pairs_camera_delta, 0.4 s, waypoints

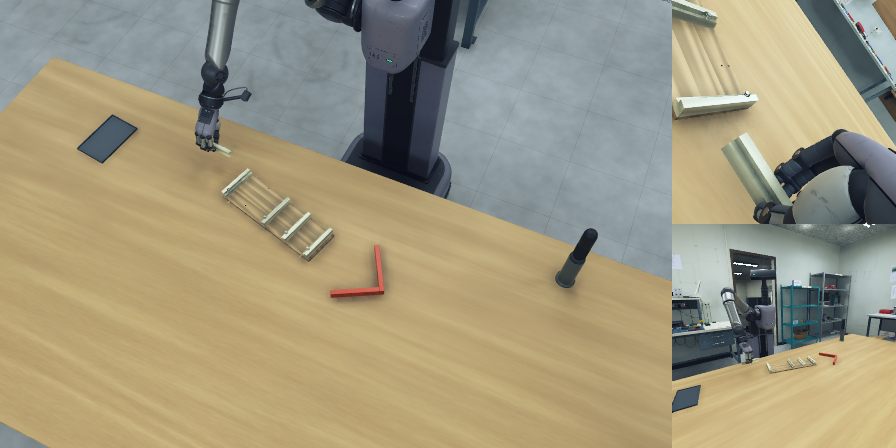R -332 -214 1894, 1 53 85, -34 80 -50, 10, tips 13 26 104, 17 50 106, 3 48 105, -11 45 103. Base. Camera 1552, -1 -53 -85

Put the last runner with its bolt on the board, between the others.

position x=+48 y=+48 z=-40 rotation rx=-0.5 ry=-16.7 rz=-27.1 grip=-10 thumb thumb_x=+0 thumb_y=+12 thumb_z=-3 index index_x=+0 index_y=-8 index_z=-2 middle middle_x=+0 middle_y=-3 middle_z=-1 ring ring_x=+1 ring_y=-2 ring_z=+0 | base forward=+0 left=+0 turn_left=+0.0
